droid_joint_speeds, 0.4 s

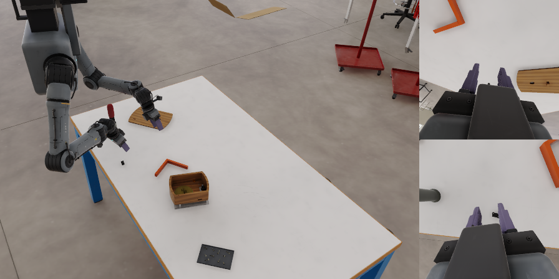R joints -14 35 -51 119 3 -61 25, 253 -80 858, 33 22 -92, 54 -84 -1, 39. L joints 14 6 -40 93 -35 -82 -78, 450 -10 910, 31 -6 -95, -40 89 -19, 44. Torso joints 569. Base. Camera 251 -1757 2277, 21 74 -64, 97 -25 3

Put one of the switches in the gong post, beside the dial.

[-0.16, -0.70, 0.67, -0.32, -0.48, -0.73, 0.35, 0.58, 0.00, 0.00, 0.00, 0.00, 0.00, 0.00, 0.00, 0.53, 0.000, 0.000, 0.000, 0.000]
